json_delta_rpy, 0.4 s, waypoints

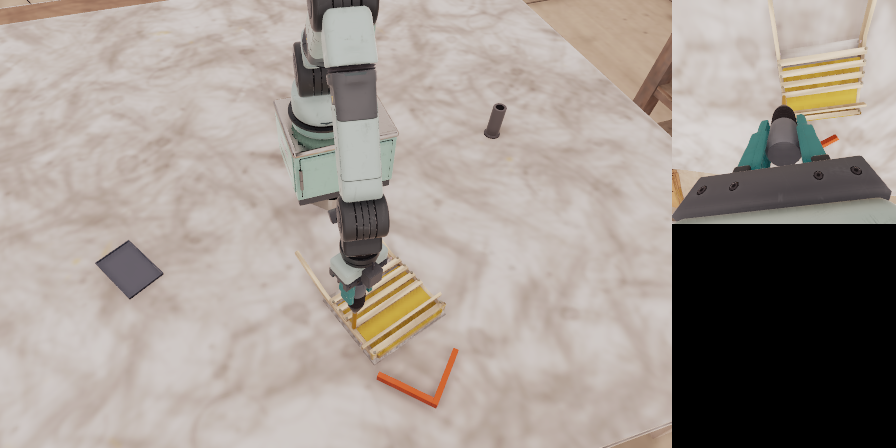R 447 -96 194, -1 0 -100, -36 93 0, 36. Camera 901 -280 1010, -59 19 -78, 30 95 0

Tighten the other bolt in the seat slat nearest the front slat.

{"arm": {"position": {"x": 0.0, "y": 0.0, "z": 4.0}, "rotation": {"roll": 0.4, "pitch": -0.1, "yaw": 0.0}, "grip": 0.00}}
